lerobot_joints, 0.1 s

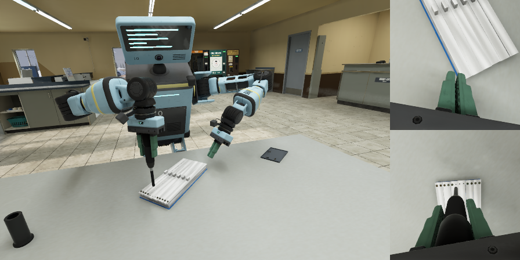R joints 120 21 -78 82 -95 102 97, 575 -98 205, 6 -3 -100, -58 -81 -1, 34. L joints 136 60 -128 126 -81 34 -28, 422 171 80, 10 -56 -82, -99 -14 -2, 3. Torso joints 370. Base. Camera 1173 -84 474, -92 23 -32, 25 97 -4
{"right_j1.pos": 120.3, "right_j2.pos": 20.6, "right_j3.pos": -78.2, "right_j4.pos": 82.4, "right_j5.pos": -95.3, "right_j6.pos": 102.0, "right_j7.pos": 96.6, "right_grip.pos": 31, "left_j1.pos": 136.5, "left_j2.pos": 60.1, "left_j3.pos": -127.5, "left_j4.pos": 126.0, "left_j5.pos": -81.3, "left_j6.pos": 34.3, "left_j7.pos": -27.8, "left_grip.pos": 3, "t1.pos": 369.7, "forward.pos": 0.0, "left.pos": 0.0, "turn_left.pos": 0.0}

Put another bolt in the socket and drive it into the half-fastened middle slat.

{"right_j1.pos": 119.7, "right_j2.pos": 20.7, "right_j3.pos": -78.7, "right_j4.pos": 82.4, "right_j5.pos": -95.3, "right_j6.pos": 101.4, "right_j7.pos": 96.6, "right_grip.pos": 0, "left_j1.pos": 132.8, "left_j2.pos": 65.5, "left_j3.pos": -124.2, "left_j4.pos": 129.2, "left_j5.pos": -93.5, "left_j6.pos": 38.3, "left_j7.pos": -12.8, "left_grip.pos": 6, "t1.pos": 373.8, "forward.pos": 0.1, "left.pos": 0.0, "turn_left.pos": 0.0}
